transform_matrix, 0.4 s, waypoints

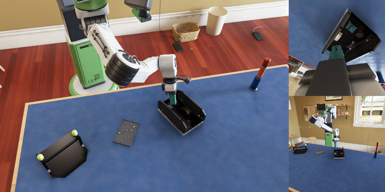R 651 257 889, 32 3 -95, -76 61 -23, 5. Base. Camera 1274 -228 1819, -59 30 -75, 45 89 0
matrix: -0.571 -0.757 0.317 0.651 -0.791 0.611 0.033 0.257 -0.218 -0.232 -0.948 0.889; gripper: 0.005
base: 0.000 0.000 0.000

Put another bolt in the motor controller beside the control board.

matrix: -0.200 -0.889 0.412 0.647 -0.979 0.203 -0.036 0.276 -0.051 -0.410 -0.911 0.864; gripper: 0.000
